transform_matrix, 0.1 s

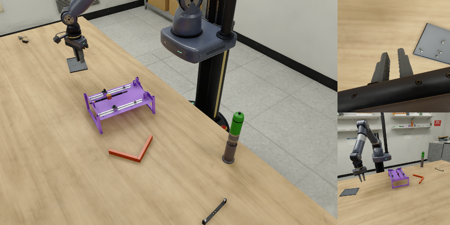R 551 -238 110, -1 1 -100, 32 -95 -1, 18. Base. Camera 935 978 842, -46 -58 -67, -79 61 1
matrix: 0.947 0.320 -0.007 0.551 0.320 -0.947 0.005 -0.238 -0.005 -0.008 -1.000 0.110; gripper: 0.018
base: 0.000 0.000 0.000

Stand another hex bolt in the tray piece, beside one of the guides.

matrix: 0.986 0.168 -0.007 0.550 0.168 -0.986 0.007 -0.262 -0.006 -0.008 -1.000 0.099
